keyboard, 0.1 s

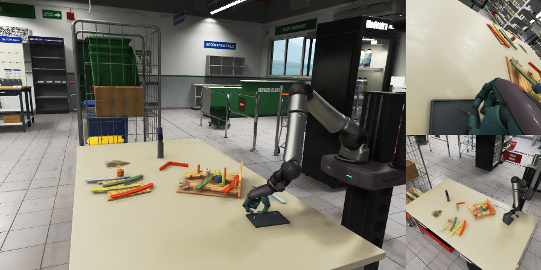R 228 559 1043, -3 100 0, -95 -3 32, 4, tips 17 33 107, 18 61 108, 7 44 74, -10 40 66, -22 39 59. Base. Camera 573, 1 22 98, 100 -3 0

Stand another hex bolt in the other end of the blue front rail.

-
